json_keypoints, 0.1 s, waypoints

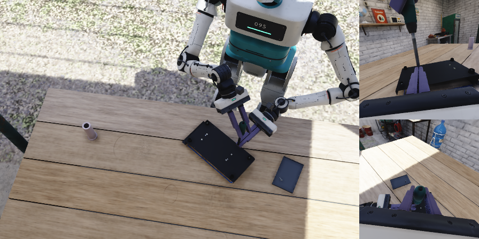R 535 91 272, 43 59 -69, 80 -60 -1, 31. L 514 83 102, 90 -41 -16, -42 -91 0, 2. Base. Camera 1207 166 1661, -40 -22 -89, -41 91 -4
{"right": {"points": [483.6, 20.8, 354.7, 515.0, 106.1, 272.3, 555.5, 75.9, 272.0]}, "left": {"points": [406.9, 132.4, 121.6, 509.8, 72.9, 102.0, 518.9, 92.5, 102.1]}, "base": [0.0, 0.0, 0.000]}

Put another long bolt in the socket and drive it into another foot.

{"right": {"points": [475.6, 27.3, 355.1, 522.9, 103.0, 272.4, 551.4, 74.2, 272.2]}, "left": {"points": [406.6, 132.7, 121.8, 510.0, 73.9, 102.7, 518.4, 92.1, 102.7]}}
